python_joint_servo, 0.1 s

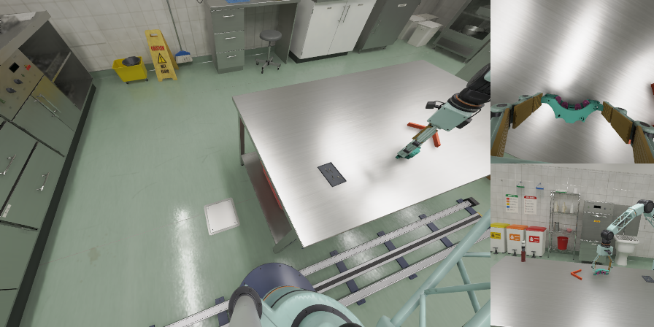R joints 4 52 78 0 51 101, 958 -64 42, 1 -1 -100, 97 -25 1, 148. Torso joints 8. Base. Head 38 56. Camera 36 254 666, 44 35 -83, 62 -79 0
arm.servo_j([0.066, 0.903, 1.355, -0.004, 0.884, 1.760])
arm.gripper.move(0.148)
torso.move(0.008)
base.move(0.000, 0.000, 0.000)
head.move(0.666, 0.974)

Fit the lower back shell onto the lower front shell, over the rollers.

arm.servo_j([0.066, 0.907, 1.358, -0.002, 0.877, 1.759])
arm.gripper.move(0.139)
